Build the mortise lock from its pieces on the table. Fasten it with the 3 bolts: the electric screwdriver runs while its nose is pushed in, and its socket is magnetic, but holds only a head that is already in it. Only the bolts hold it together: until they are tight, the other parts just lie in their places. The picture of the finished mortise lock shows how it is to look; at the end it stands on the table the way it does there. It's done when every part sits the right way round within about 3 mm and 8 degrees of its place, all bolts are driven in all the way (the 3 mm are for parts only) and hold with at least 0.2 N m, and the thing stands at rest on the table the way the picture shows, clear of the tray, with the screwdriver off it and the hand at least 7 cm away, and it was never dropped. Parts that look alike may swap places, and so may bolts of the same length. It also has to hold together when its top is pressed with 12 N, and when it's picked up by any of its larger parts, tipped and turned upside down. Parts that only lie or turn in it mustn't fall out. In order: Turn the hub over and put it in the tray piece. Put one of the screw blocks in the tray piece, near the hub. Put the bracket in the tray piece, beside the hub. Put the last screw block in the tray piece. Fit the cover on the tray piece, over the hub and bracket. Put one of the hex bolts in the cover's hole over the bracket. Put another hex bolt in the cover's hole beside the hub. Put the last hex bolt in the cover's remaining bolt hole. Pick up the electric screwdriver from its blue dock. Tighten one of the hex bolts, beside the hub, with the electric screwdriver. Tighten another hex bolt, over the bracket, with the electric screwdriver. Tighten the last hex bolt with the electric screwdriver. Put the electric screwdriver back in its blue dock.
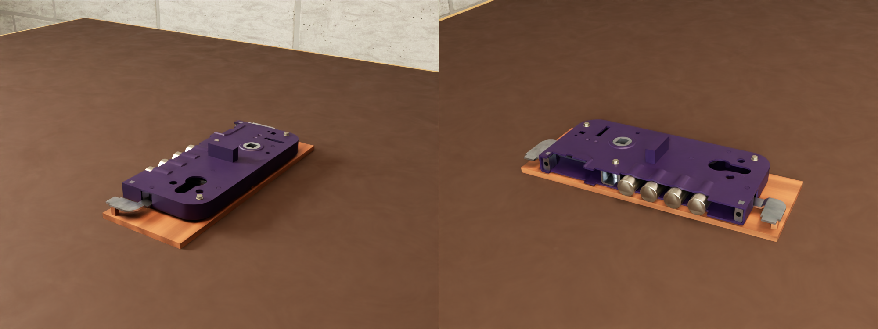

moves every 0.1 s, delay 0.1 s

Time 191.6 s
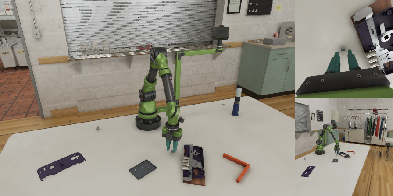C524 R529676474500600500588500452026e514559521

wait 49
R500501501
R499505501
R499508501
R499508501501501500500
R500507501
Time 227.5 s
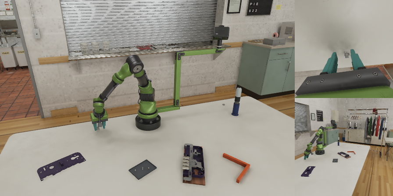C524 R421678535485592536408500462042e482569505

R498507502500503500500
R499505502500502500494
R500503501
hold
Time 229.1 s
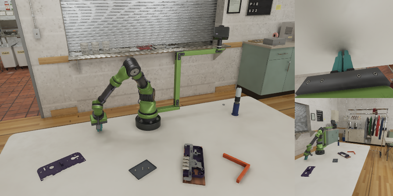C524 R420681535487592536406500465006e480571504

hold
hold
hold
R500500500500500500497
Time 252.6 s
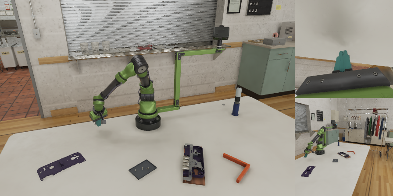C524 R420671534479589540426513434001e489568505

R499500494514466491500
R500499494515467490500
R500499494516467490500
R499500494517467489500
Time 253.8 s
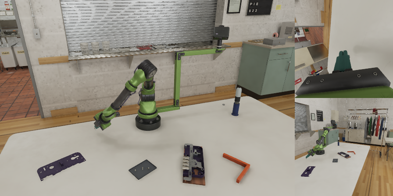C524 R419670526449565556563573473001e500573498

R500499494525475485500
R500499493525476485500
R500499493526477485500
R500499494527478484500
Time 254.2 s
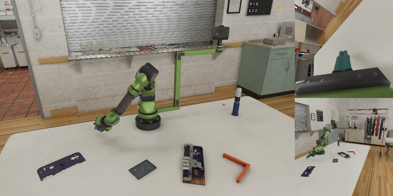C524 R419669523441556559579556525001e501576495

R501499495528479484500
R501499495528481484500
R500500495527483484500
R500505496523486487500
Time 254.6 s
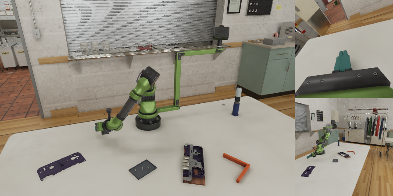C524 R420669521436546562576523561001e502579493

R502513497516491491500
R502516498509495495500
R501515499503498498500
R500511500
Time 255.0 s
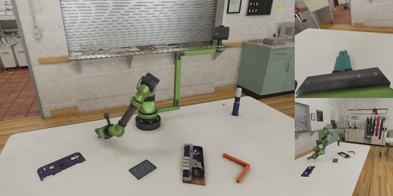C524 R420674520433540563569500573001e502586488

R500506500
R500502500500500499500
R500500500
hold
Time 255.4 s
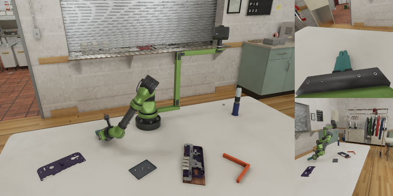C524 R420676520434540563569499573001e501588486

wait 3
R500501500
R499503500
R499505500
R499505500
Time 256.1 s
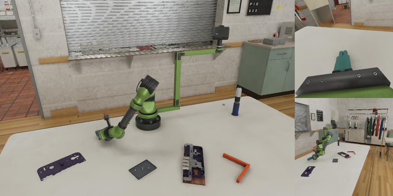C524 R420677520434541563569499573001e501589486

R500503500
R500503500
hold
hold
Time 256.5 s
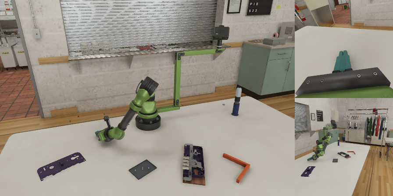C524 R420678520434540563569499573001e501590485

hold
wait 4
R500503500499499499540
R500503500499499499540
R500503500499500499540
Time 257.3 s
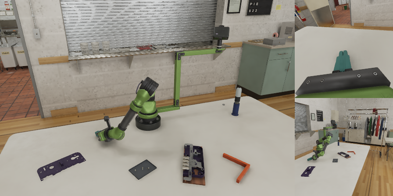C524 R420678520433540563568500573001e501590485

R500503500500500499540
R500503500500500499540
R500501500499500500531
hold
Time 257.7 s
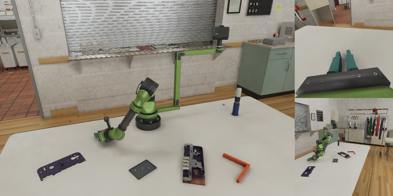C524 R420679520433540563568499573026e500591485

R500499500500500500500
hold
R500500500
hold
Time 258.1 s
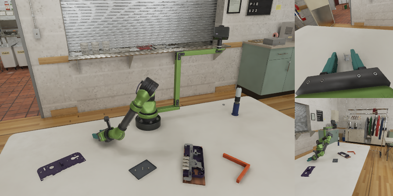C524 R420679520433540563568499573042e501590485

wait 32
R501498499
R502495498
R503490497499500500500
R502488496496501500494
R501491497490504501500
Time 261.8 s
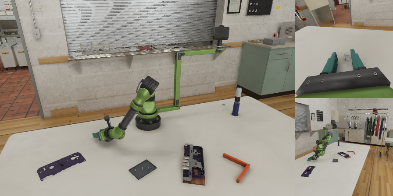C524 R421676519433541562569500573042e502586488

R499494499484507502500
R498498501479510501500
R498502501475512501500
R498503500474514501500
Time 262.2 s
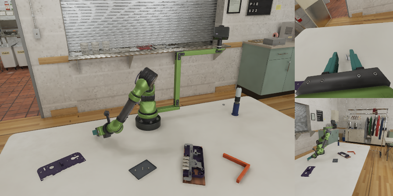C524 R420674519440556557577519561036e497576495

R498502500475516500500
R498502500476517499503
R499502500476518499500
R499502500477519498500
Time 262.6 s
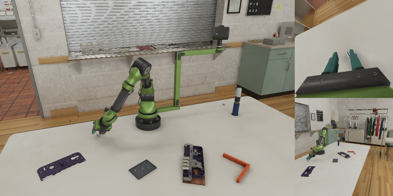C524 R420675519451574547587536535036e491569503

R498502499478519497494
R498501499479520496500
R499501499480521494500
R499501499481522493505
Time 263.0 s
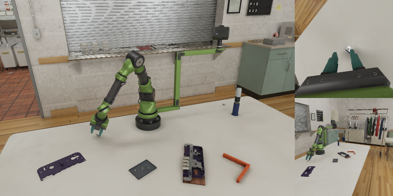C524 R419676518469590529593535490039e481561518

R499501499482523493500
R499500499484523492500
R500500499485522491500e487500512
R500501499487520491500e490503503
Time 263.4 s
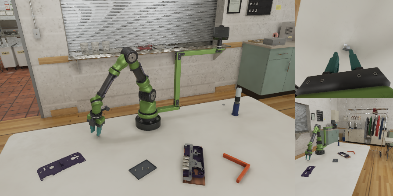C524 R419676518487598512585517451034e474560526

R500502499490517492500e491504498
R499502499493512494500
R500503500497506497500e496503496
R500502500499502499500
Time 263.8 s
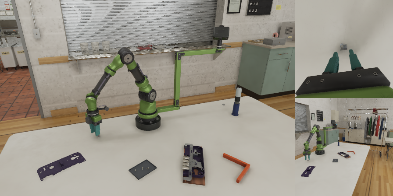C524 R418676518499600501574502433034e471561526

hold
hold
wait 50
R500501500
R501505500
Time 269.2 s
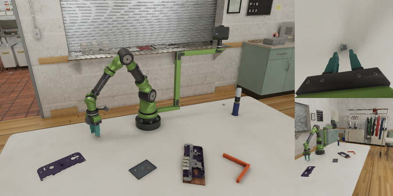C524 R418677518500600500573500432034e470562525

R501509500499500500500
R501510500
R501508500
R501506500
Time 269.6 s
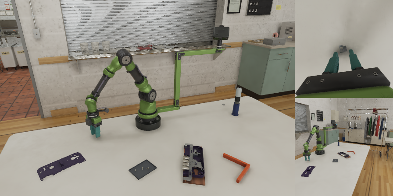C524 R419680518500600499573500431034e468563524

R500504500500500500465
R500502500
hold
hold
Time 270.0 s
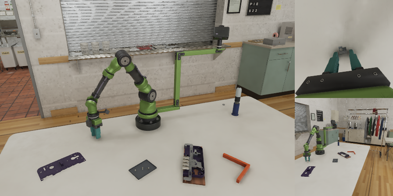C524 R419682518500600499573500432026e467564523

hold
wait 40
R500499500
R501493500
R501487500
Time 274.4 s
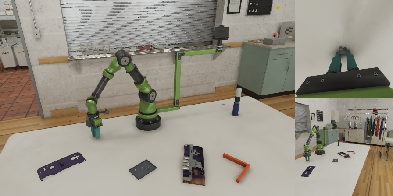C524 R419681518500600499573500431020e468563524

R499481498500502500500
R499478493500505500500e515494500
R500484484500510500500
R502492477500514500500
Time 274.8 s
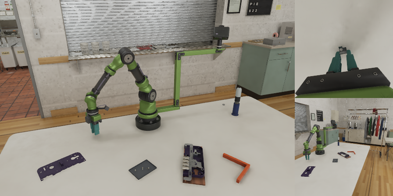C524 R419673515499600499569500427020e474561524

R506497473500517499500e506502490
R510499471500519499500
R515499470500519500500
R519499470500519500500
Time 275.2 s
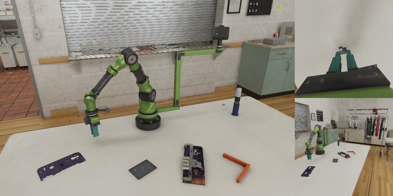C524 R422672505500600500551500414020e476561520

R523499470500519500500
R526500470500519500500
R530500471500519500500
R533501471500519499500
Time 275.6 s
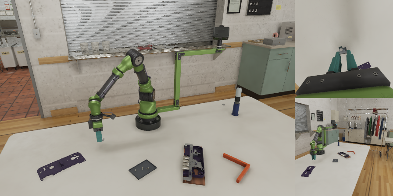C524 R433672490499600500521500402020e487562515

R535500473499519499500
R536500475499519500500
R539500476500519500500
R541500476500519500500
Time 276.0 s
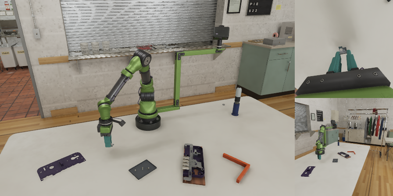C524 R447672480500600499496499400020e494562513

R543499477500519500500
R545499478500519499500
R547499479500519499500
R549501480500519500500
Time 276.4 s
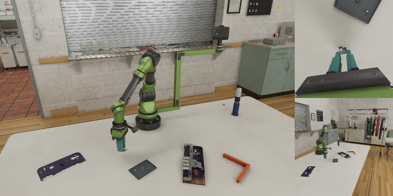C524 R466671470500600500468500405020e506562513

R549501481500519500500
R549500483500519499500
R548500484500519499500
R547501485500519500500
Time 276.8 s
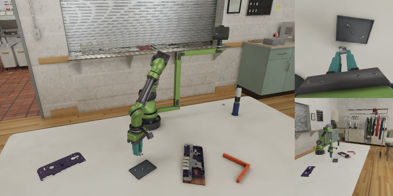C524 R490671462500600500439500421020e522565514

R547501488500519500500
R547501491500519500500
R545500493500519500500
R543500495500519499500
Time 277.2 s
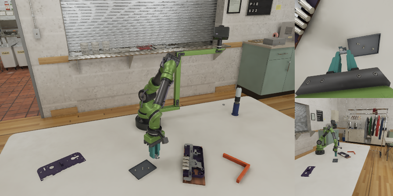C524 R508672457499600500421500438020e531569516

R541501498500519499500
R540501501500519500500
R538500504500519500500
R535500506500519500500
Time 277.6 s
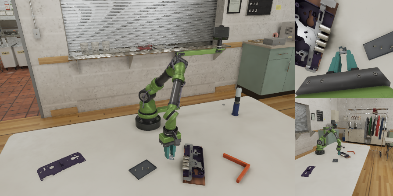C524 R528672457500600500406500467020e544574522

R532500510500519500500
R528500513500519500500
R524500516500519500500
R520501518500519499500
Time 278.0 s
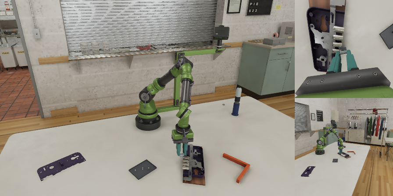C524 R542672462500600500400500495020e552577530

R515502517501516500500e506500516
R510504515501513500500e501497511
R506505510500508500500e498496505
R503505505
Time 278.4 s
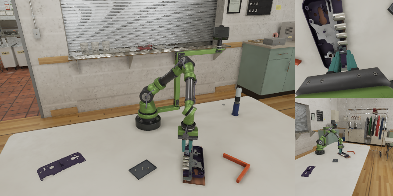C524 R548673469500600500402500518020e553576535

R501503502500501500500
hold
hold
hold
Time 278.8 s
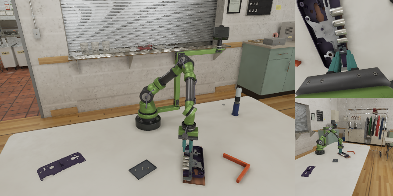C524 R548674469500600500402500519020e553576535

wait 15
R500501500
R500504500500501500500
R500505500500502500500
R500505500
hold
